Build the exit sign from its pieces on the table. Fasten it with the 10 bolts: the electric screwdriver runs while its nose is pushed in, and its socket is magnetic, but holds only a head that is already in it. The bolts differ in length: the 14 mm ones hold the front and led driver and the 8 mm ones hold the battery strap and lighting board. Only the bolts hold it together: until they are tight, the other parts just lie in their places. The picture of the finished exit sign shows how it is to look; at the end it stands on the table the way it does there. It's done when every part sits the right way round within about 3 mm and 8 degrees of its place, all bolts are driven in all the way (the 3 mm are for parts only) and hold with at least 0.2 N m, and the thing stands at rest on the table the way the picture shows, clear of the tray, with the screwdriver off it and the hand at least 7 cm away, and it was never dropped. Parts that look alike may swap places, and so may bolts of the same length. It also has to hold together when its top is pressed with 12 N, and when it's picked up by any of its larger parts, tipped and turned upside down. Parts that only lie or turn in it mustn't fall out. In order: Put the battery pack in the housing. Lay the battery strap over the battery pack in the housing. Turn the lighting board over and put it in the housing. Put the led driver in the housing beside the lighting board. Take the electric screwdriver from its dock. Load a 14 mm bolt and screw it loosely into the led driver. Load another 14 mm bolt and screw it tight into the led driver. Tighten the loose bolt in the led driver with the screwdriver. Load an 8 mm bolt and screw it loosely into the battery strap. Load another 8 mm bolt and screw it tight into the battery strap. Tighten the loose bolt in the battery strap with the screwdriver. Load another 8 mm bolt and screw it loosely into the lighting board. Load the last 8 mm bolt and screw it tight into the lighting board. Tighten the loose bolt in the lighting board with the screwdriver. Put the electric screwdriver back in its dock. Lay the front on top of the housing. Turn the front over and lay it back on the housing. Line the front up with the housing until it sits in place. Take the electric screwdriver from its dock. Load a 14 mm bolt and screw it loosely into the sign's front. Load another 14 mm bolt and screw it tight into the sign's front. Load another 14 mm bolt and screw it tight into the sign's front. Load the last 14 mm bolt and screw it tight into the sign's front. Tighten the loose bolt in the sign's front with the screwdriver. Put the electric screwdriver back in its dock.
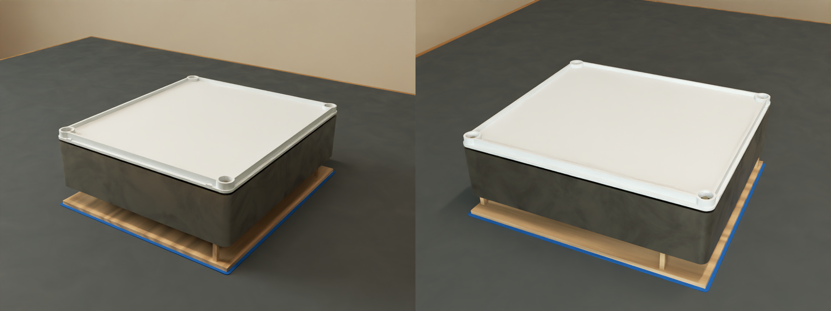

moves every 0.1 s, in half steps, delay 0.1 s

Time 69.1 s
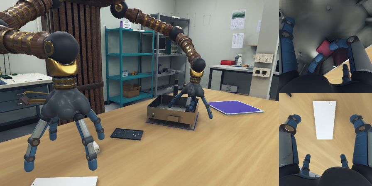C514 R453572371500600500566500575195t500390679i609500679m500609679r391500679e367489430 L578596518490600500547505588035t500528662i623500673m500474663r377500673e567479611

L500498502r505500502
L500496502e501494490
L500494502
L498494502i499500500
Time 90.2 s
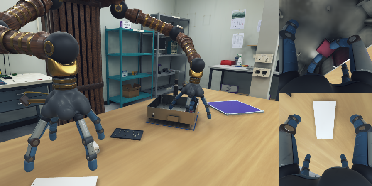C514 R453572371500600500566500575195t500390679i609500679m500609679r391500679e367489430 L578596518492600501546503589045t500533663i618500676m500469663r382500676e567478609

Lt500499500i520500487r484500490
Lt500497500i515500489r486500489
L497496504r488500490
L497494504i506500495r491500493
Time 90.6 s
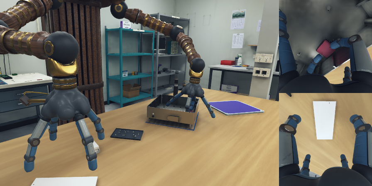C514 R453572371500600500566500575195t500390679i609500679m500609679r391500679e367489430 L578596518492600501546503589047t500533663i641500661m500467663r361500663e567478609

L502486502
L504476503
L503458504
L501442504e509468505
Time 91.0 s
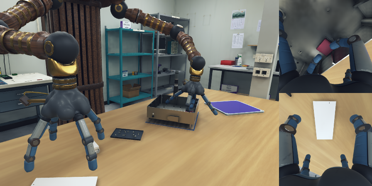C514 R453572371500600500566500575195t500390679i609500679m500609679r391500679e367489430 L578592518492600501546502589046t500532663i645500658m500467663r354500658e568477610

L502432502
L502434502
L502450500e508474499
L504466499
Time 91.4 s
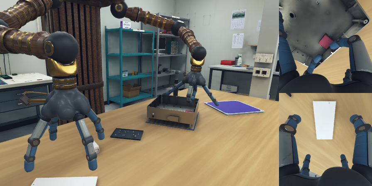C514 R453572371500600500566500575195t500390679i609500679m500609679r391500679e367489430 L579578518493600501546503589045t500532663i645500658m500467663r354500658e570469614

L502482500
hold
hold
hold
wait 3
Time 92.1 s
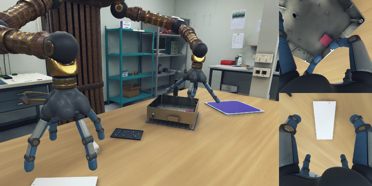C514 R453572371500600500566500575195t500390679i609500679m500609679r391500679e367489430 L579575518492600501546503589045t500532663i645500658m500467663r354500658e571466614

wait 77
R498500502t500505500i495500500m500495500r505500500 L501498508500502500500t500505504m500496504
R498506500t500511500i489500500m500489500r511500500 L503496521500508500500
R496510497t500511500i489500500m500489500r511500500 L509496541498516500500
R496508497t500509500i489500500m500489500r511500500 L513496568498526500500e501488553
R498504500t500506500i489500500m500489500r511500500 L516496591498532498500
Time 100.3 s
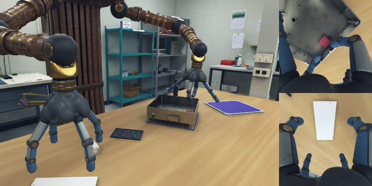C514 R452574370500600500566500575179t500400679i599500679m500599679r401500679e367490430 L580575522492600501552503585054t500537667i645500658m500464667r354500658e571465618

Rt500505500i489500500m500489500r511500500 L517496599498534498500
Rt500506500i496500500m500496500r504500500 L519498601498536500500e494482574
R498498502t500507500i496500500m500496500r504500500 L521500602498536500500
Rt500503500i500500499m500500499r500500499 L521498600500536498500
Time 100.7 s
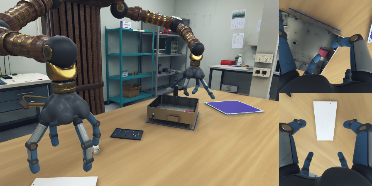C514 R452575370500600500566500575160t500408679i588500679m500588679r412500679e367490430 L584574543494600501573503569054t500537667i645500658m500463667r354500658e570461636

Rt500503500i487500500m500487500r513500500 L519498599500536498500e485478569
Rt500514501i471500499m500471499r529500499 L519498601498534500500
Rt500528499i457500495m500457495r543500495 L520498606498534500500
Rt500499499i509500500m500509500r491500500 L519500603500536498500e477476566
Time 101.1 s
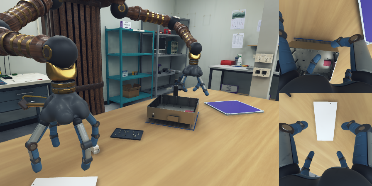C514 R452575370500600500566500575140t500416680i575500679m500575679r425500679e367490430 L589574565496600501589503546054t500537667i645500658m500463667r354500658e566456654

Rt500489499i524500501m500524501r476500501 L517500603500536498500
L515500601498536498500
L514496605498534498500e468474560
L516496605498534498500
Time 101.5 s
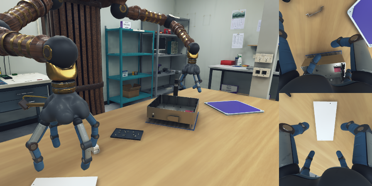C514 R452575370500600500566500575145t500416679i581500680m500581679r419500679e367490430 L593575588498600501598502519054t500537667i645500658m500463667r354500658e559451671

L519502603500536498500
L518516595500534500500
L518528581498530500500
L510548560498522498500e486524514
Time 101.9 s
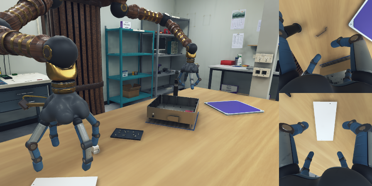C514 R452575370500600500566500575149t500415679i584500679m500584679r416500679e368489430 L597576610499600500600501492054t500537667i645500658m500463667r354500658e551447684

L505566537500514498500
L500574518
L497570504
L498554500500500498500
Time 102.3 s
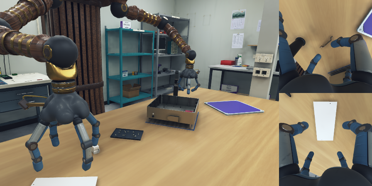C514 R452575370500600500566500575149t500415679i584500679m500584679r416500679e368489430 L599590620499600500598501480054t500537667i645500658m500463667r354500658e549455685

L498534498
L496518499
hold
hold
